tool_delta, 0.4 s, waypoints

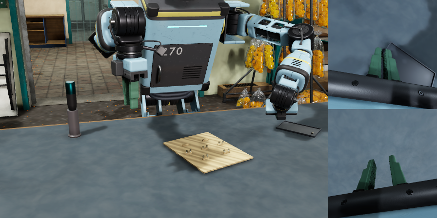R -87 275 858, 0 100 -1, 50 -1 -87, 26. L 463 464 1276, 26 61 75, 96 -9 -25, 6. Base. Camera 513, 0 32 95, 100 0 0

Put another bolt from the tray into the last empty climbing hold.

R500500500500500500500 L475410428501455468499 B500500500
